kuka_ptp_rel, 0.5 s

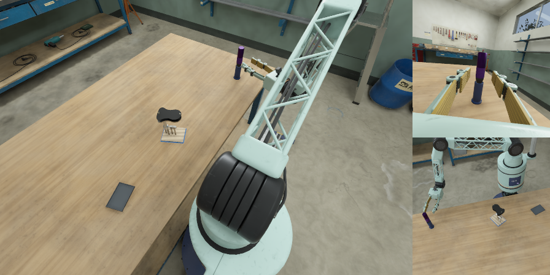R joints 90 71 99 109 87 10, 347 -867 149, 94 -33 0, -33 -94 0, 70. Torso joints 166. Base. Camera 19 149 825, 31 -49 -81, -84 -54 0

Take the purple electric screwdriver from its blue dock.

PTP_REL {A1 -3.40, A2 0.89, A3 -2.77, A4 3.24, A5 -1.25, A6 1.54}
